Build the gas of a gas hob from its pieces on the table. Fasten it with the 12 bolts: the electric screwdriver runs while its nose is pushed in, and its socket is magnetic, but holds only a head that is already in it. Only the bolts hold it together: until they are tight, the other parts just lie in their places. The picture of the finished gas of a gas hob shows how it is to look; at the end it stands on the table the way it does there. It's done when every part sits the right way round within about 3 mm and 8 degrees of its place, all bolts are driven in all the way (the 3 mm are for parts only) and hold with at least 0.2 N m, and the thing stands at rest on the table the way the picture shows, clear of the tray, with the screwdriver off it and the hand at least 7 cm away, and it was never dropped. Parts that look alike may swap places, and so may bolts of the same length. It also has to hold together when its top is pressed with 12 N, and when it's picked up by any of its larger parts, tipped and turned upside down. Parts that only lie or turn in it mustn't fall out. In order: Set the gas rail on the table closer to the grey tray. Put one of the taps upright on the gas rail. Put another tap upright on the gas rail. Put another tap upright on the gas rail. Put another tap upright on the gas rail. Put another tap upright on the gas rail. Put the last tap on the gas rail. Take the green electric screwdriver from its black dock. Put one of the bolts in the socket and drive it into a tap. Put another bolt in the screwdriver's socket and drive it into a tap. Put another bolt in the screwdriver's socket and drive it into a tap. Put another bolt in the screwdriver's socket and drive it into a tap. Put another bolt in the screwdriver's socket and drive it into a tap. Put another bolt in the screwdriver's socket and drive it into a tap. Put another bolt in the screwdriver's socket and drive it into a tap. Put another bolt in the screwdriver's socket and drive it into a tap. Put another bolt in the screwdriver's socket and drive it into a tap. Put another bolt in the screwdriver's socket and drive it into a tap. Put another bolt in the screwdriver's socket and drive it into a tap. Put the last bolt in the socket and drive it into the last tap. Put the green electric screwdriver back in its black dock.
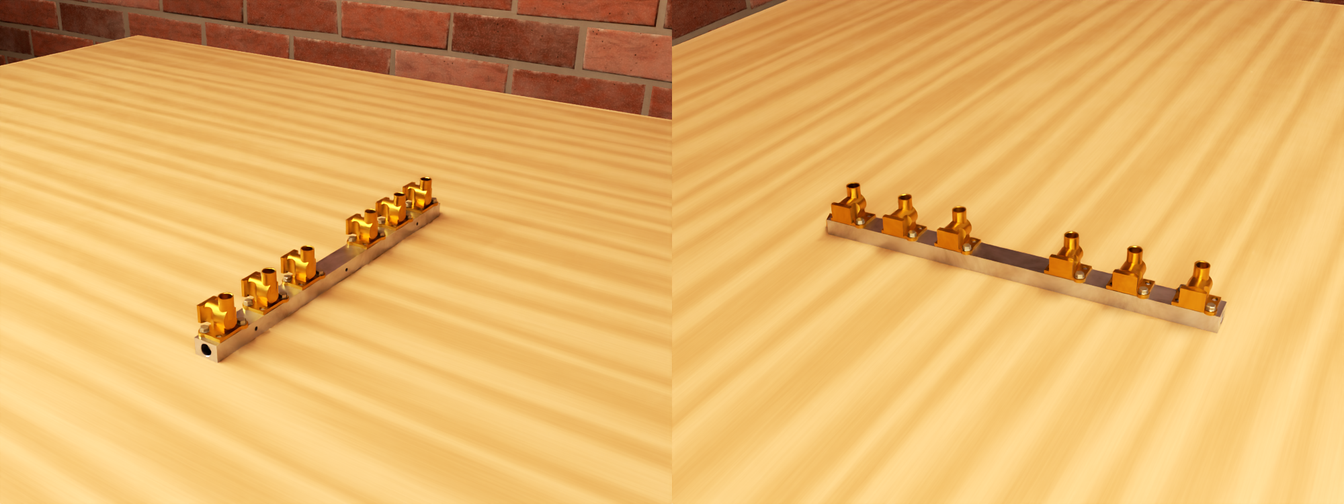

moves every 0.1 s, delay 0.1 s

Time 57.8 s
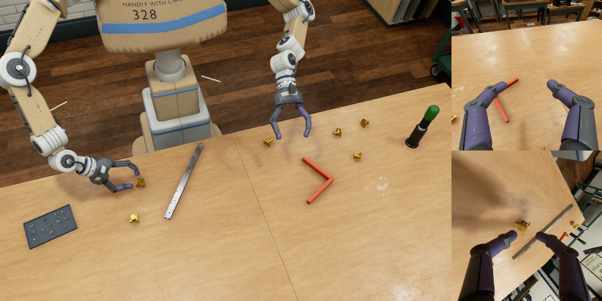C554 R420771419569570517546439565032t500475646i500524647e356678446 L551736438509546412401500490070t500544646i500457647e565707555

R498500499476474491500i500501500
R497501499476475490500
R497501499475475490500
R497502500476476490500
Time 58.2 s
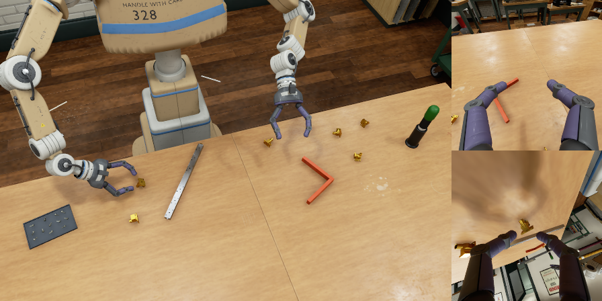C554 R419772418572567519510464593034t500474646i500525647e358680447 L551736438509546412401500490070t500544646i500457647e565707555

R498501499477477490500
R499501500480481492500
R499500500485486494500
R499499501491492496500
